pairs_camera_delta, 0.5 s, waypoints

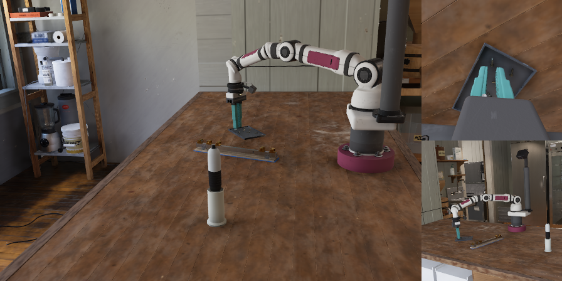R 110 -64 1764, 6 96 28, 70 -24 68, 12. Camera 516, -4 -95 -31

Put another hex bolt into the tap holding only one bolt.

position x=+1 y=+13 z=+4 rotation rx=+0.0 ry=-0.4 rz=-0.1
